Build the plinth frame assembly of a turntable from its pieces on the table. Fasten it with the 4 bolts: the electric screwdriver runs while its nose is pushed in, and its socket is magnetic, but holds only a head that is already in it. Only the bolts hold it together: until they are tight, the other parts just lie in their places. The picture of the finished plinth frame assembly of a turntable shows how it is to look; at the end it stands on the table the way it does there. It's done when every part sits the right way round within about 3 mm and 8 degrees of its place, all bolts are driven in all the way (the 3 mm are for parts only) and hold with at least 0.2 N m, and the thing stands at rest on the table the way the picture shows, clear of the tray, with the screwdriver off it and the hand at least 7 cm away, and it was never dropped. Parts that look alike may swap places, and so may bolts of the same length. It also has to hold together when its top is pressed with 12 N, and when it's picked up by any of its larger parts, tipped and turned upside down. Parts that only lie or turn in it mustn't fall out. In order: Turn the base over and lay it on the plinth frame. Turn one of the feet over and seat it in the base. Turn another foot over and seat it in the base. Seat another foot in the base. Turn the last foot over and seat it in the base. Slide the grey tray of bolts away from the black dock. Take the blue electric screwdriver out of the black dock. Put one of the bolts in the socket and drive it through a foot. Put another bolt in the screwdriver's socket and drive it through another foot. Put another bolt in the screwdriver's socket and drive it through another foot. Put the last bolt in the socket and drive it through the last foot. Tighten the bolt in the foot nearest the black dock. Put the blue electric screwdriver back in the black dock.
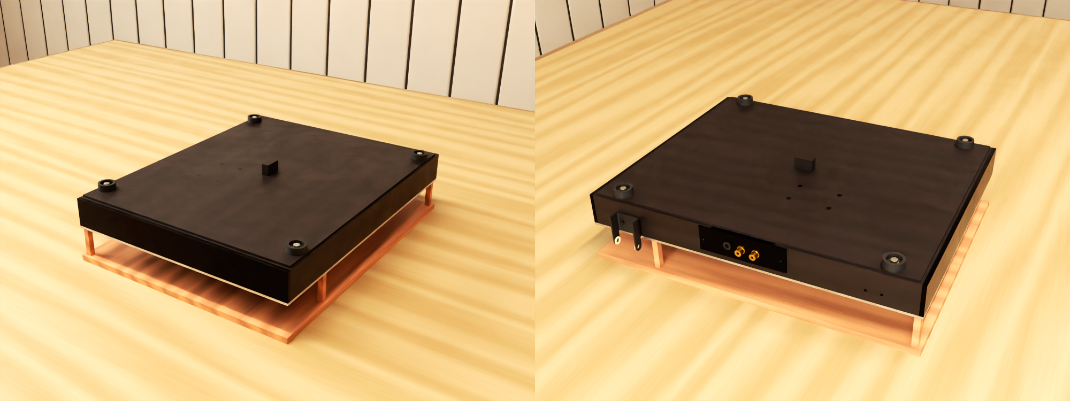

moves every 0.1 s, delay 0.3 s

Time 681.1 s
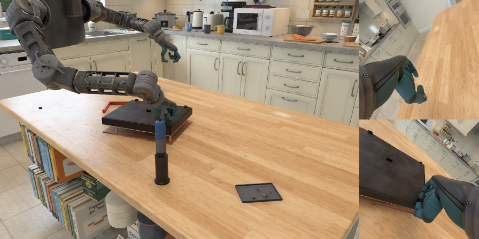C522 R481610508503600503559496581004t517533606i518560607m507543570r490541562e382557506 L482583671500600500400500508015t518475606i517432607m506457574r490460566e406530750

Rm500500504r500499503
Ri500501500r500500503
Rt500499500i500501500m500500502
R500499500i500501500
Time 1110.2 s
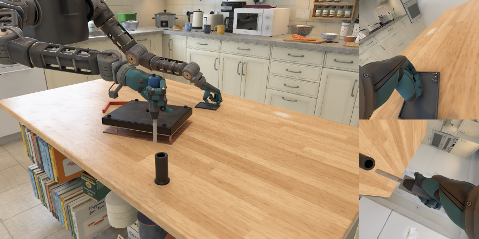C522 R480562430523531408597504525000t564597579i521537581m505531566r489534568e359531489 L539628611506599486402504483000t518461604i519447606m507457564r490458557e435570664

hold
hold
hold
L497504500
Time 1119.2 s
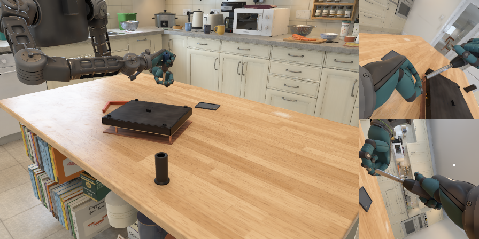C522 R492567572589544510520441578000t564597579i522536580m506530565r489533568e367551503 L475595596492545411401486501000t517460605i519448607m507455563r490457556e383588693

hold
Rr499501496
hold
Ri500500495
Rr500501496
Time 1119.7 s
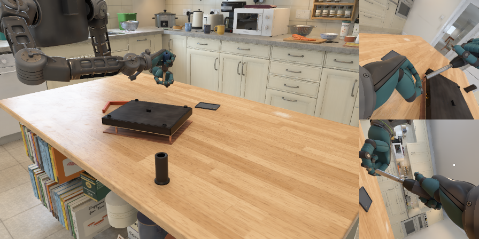C522 R492567572589545510520441578000t564597579i521536579m506530564r489533567e367551503 L475595596492545411401486501000t517460605i519448607m507455563r490457556e383588693

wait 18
Li501505498
hold
hold
hold
Lt501493496i501506496
hold
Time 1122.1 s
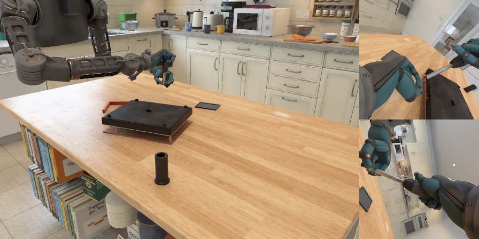C522 R492567572589544510520441578000t564597579i521536579m506530564r489533567e367551503 L475595596492545411401486501000t517460605i519448608m507455563r490457556e383588693

hold
hold
hold
Lt502494497
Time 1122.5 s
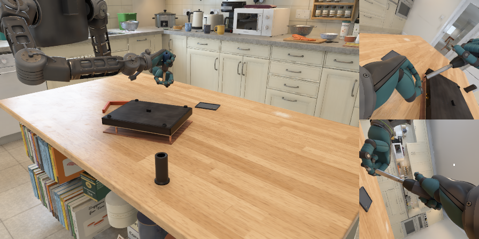C522 R492567572589545510520441578000t564597579i521536579m506530564r489533567e367551503 L475595596492545411401486501000t517460605i519447608m507455563r490457556e383588693

L500499499500499501500
L500498499499498501500
L500496498497497502500
L500495497496497503500e498501498
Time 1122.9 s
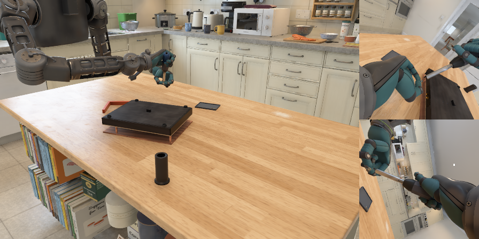C522 R492567572589545510520441578000t564597579i521536579m506530564r489533567e367551503 L475595596492545411401486501000t517459605i519447608m507455563r490457556e383588693

L500494497496497503500e502500501
L501494497496498502500e503499503
L500495498498498502500
L500497499499499501500
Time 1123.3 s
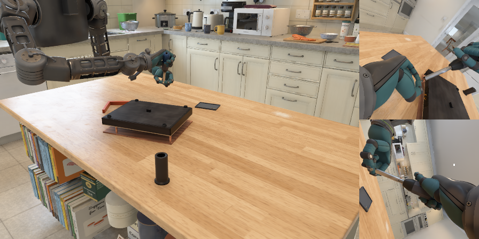C522 R492567572589545510520441578000t564597579i521536579m506530564r489533567e367551503 L475593595494542410402483498000t517459605i519447608m507455563r490457556e382588691

L501498499
hold
Rr500501496 L502500500
L500501499i501507496
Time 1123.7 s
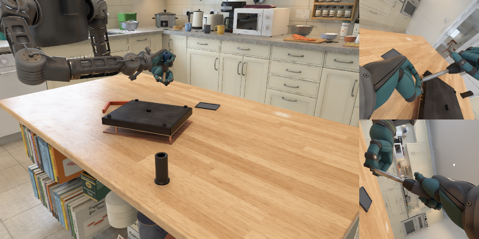C522 R492567572589544510520441578000t564597579i521536579m506530564r489533567e367551503 L475591594495539408402480496000t517459605i519447608m507455563r490457556e382588691

Lt501494498
L498500500
L499499501
L499498501
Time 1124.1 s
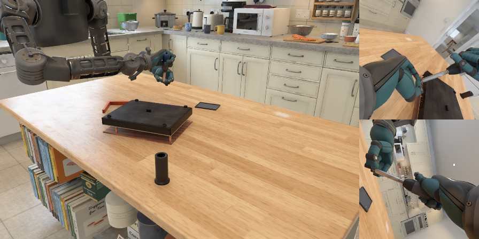C522 R492567572589545510520441578000t564597579i521536579m506530564r489533567e367551503 L476591594495539408402480497000t517459605i519448608m507455563r490457556e382588691

L501499501e503499504
L502499500
hold
L501500499
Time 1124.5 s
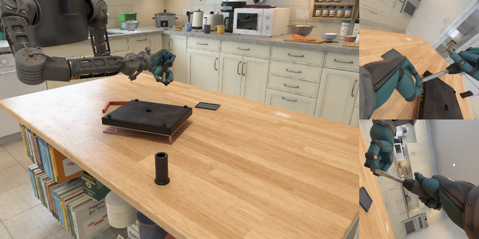C522 R492567572589545511520441578000t564597579i521536579m506530564r489533567e367551503 L475591594495539408402480496000t517459606i519448608m507455563r490457556e382588691

L500501499
L499500499
hold
L499499500
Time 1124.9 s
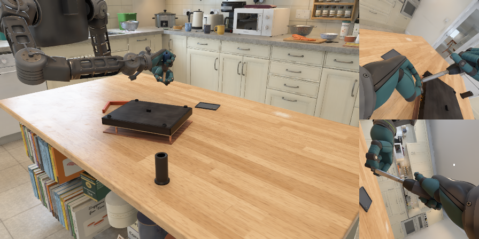C522 R492567572589545510520441578000t564597579i521536579m506530564r489533567e367551503 L476591594495539408402480496000t517459606i519448608m507455563r490457556e383588692

L500499500
L501499500
L501499499i502507495
L501498499
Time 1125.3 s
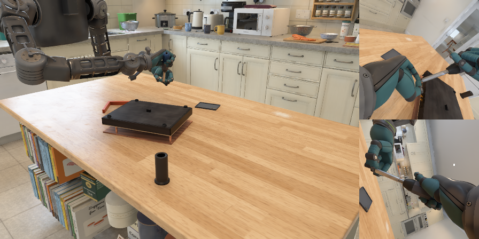C522 R492567572589545511520441578000t564597579i521536579m506530564r489533567e367551503 L475591594495539408402480496000t517459606i519448608m507455563r490457556e382588692

L500498498
L500497497i499507495
L500496496t502493496
L500496496
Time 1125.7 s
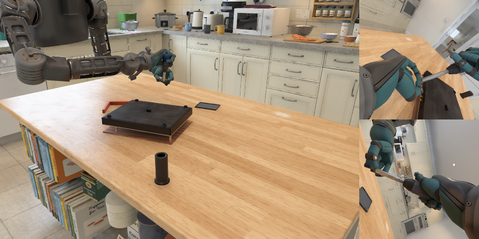C522 R492567572589545511520441578000t564597579i521536579m506530564r489532567e367551503 L476591594495539408402480496000t517459606i522448608m507455563r490457556e383588691

L500496497
L501495497e506500503
L501495497
hold
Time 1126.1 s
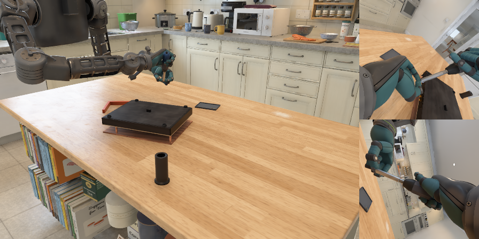C522 R492567572589545511520441578000t564597579i521535579m506530564r489532567e368550502 L475590593495539408402480496000t517459606i519448608m507455563r490457556e383588690

Rr500501496
hold
hold
hold
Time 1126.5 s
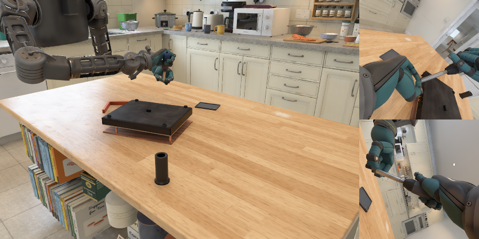C522 R492566572589545511520441578000t564597579i521535579m506530564r489532567e368550502 L476589593495539408402480496000t517459606i519448608m507455563r490457556e384588691

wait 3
Lt503493496
Lt503494497i501506497
L501498499t503495497i501505497
L500499500t503496498i501504498
L500501501m500500501r500500501
L500502502t502497498
L500504503i500503498m500501502r500501502
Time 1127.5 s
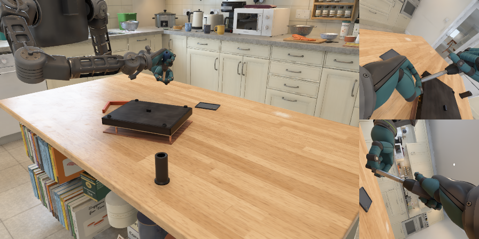C522 R492566572589545511520441578000t564597579i521535579m506530564r489532566e368550502 L475589593495539408402480496000t517460606i519448608m507455563r490457556e384588691

L499505504m500501502r500501502
L499506505t502497499m500500502
L500506505m500500502r500500502
L501506505
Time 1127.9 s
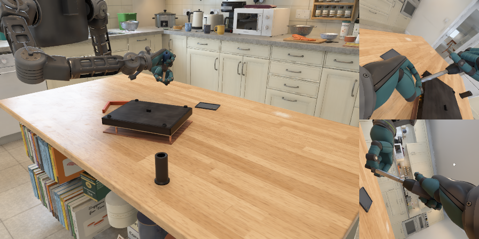C522 R492567572589545511520441578000t564597579i521535579m506530564r489532567e368550502 L475590593495539408402480497000t517460606i519448608m507455564r490457557e384588692

L500506504i500503499m500500502r500501501
L499505503
L499503502
Lt500497498
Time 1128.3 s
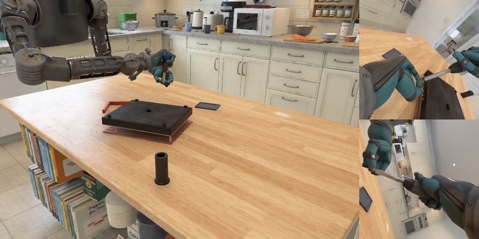C522 R492567572589545510520441578000t564597579i521535579m506530564r489532567e367551503 L475593595495539408402480497000t518460606i519448608m507456566r490458559e383588694

Lr500500501
L500500500i500502499
hold
hold
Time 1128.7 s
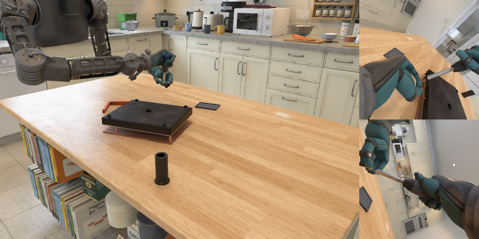C522 R492567572589545510520441578000t564597579i521535579m506530564r489532567e367551503 L475594596495539408402480496000t518460606i519448608m507456567r490459560e382587695

hold
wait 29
Lt499497498
hold
hold
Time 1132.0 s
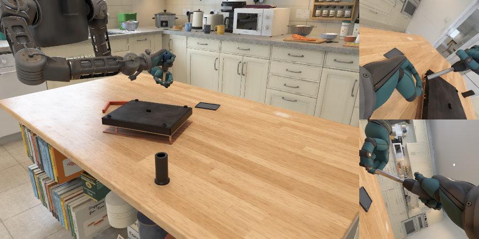C522 R492567572589544510520441578000t564597579i521535579m506530564r489532567e367551503 L475594596495539408402480496000t518460606i519448608m507456567r490459561e382587695

hold
hold
Lt501497498
hold
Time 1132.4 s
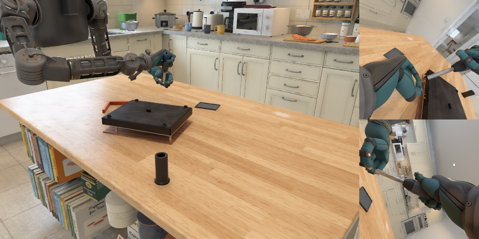C522 R492567572589545510520441578000t564597579i521535579m506530564r489532567e367551503 L475594596495539408402480496000t517460606i519448608m507456568r490459561e382587695

hold
hold
hold
hold
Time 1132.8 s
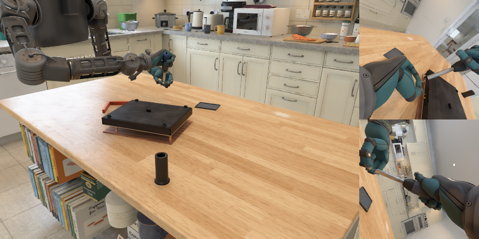C522 R492567572589545510520441578000t564597579i521535579m506530564r489532567e367551503 L475594596495539408402480496000t517460606i519448608m507456568r490459561e382587695

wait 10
Lt501496497i501504497
L501499499498500500500t501494496i502506496m500500499r500500499
L502497498496499500500t501493496i502507496m500500497r500499497
L502496497493499500500i501507496
L502495497492499500500m500500497r500499497
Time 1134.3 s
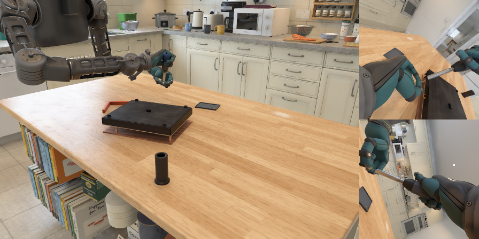C522 R492567572589544510520441578000t564597579i521535579m506530564r489532567e367551503 L475594596495539408402480496000t518460606i519448608m507456568r490459561e382587695

L501495497493499500500m500499498r500499498
L501495497495499500500
L500497497
Lt502493496
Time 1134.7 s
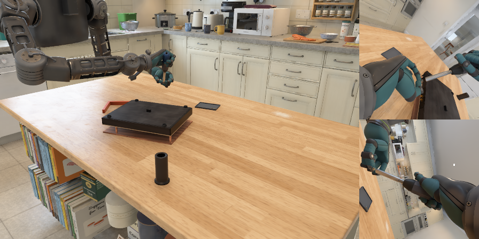C522 R492567572589545510520441578000t564597579i521535579m506530564r489532567e367551503 L475593595496531405402480497000t517459606i521448608m507456564r490458557e382587695

L501499499
hold
L501500499
L499500498
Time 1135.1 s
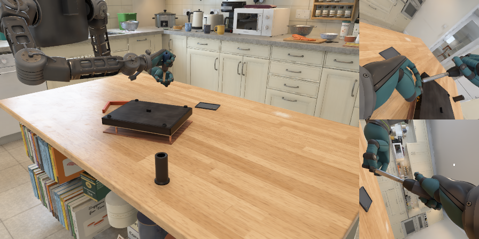C522 R492567572589545510520441578000t564597579i521535579m506530564r489532567e367551503 L476591594497527404402480497000t517459606i521448608m507455563r490457556e381587695

L498500499
L498499500
L499499501
L500498502
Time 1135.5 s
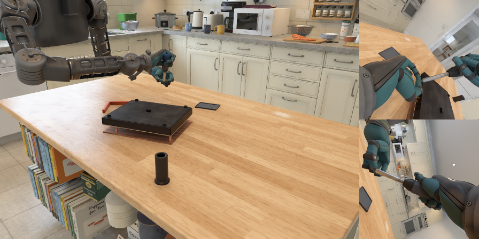C522 R492567572589544510520441578000t564597579i521535579m506530564r489532567e367551503 L476591594497527404402480497000t517459606i521448608m507455563r490457556e382588694

L502498502
L503499501
L503500499
L501500498
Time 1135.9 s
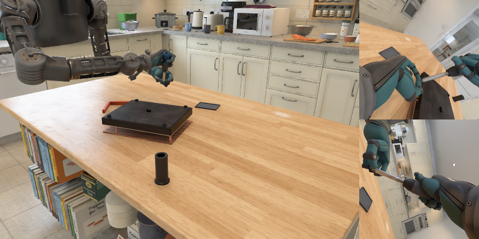C522 R492567572589545511520441578000t564597579i521535579m506530564r489532567e367551503 L475591594497527404402480497000t517459606i520448608m507455563r490457556e381587695

hold
L498500499t503493496
L498499500
hold
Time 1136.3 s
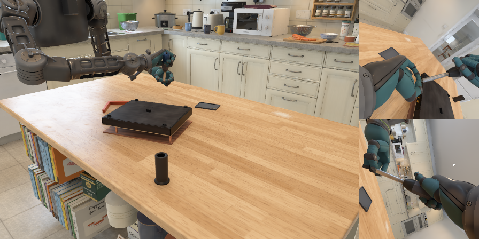C522 R492567572589545510520441578000t564597579i521535579m506530564r489532566e367551503 L476591594497527404402480497000t517459606i520448608m507455563r490457556e382588695

hold
L501499499
L501498498
R500500500 L501497497
